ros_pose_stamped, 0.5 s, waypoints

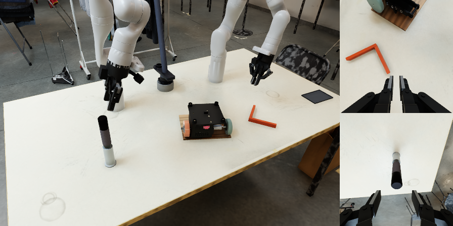R 438 -449 299, -3 -34 -94, 99 -12 1, 60. L 381 321 155, 6 -33 -94, -99 -17 0, 12. Camera 1190 -627 787, -71 39 -59, 48 88 1
right_pose: {position: {x: 0.4376, y: -0.4493, z: 0.2988}, orientation: {x: 0.738, y: 0.653, z: -0.128, w: 0.118}}
right_gripper: {position: 0.0603}
left_pose: {position: {x: 0.3806, y: 0.3212, z: 0.1552}, orientation: {x: 0.753, y: -0.635, z: 0.132, w: 0.109}}
left_gripper: {position: 0.0120}

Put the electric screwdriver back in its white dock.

finished: true
